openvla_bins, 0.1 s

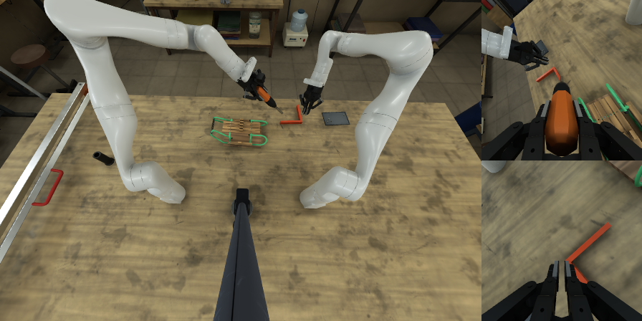R 365 -278 890, -11 77 63, -74 -48 46, 8. L 94 -306 732, 68 30 67, -42 91 2, 33. Camera 803, 0 -41 -91

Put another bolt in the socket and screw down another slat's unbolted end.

146 126 130 131 129 112 27 127 128 129 128 128 128 69
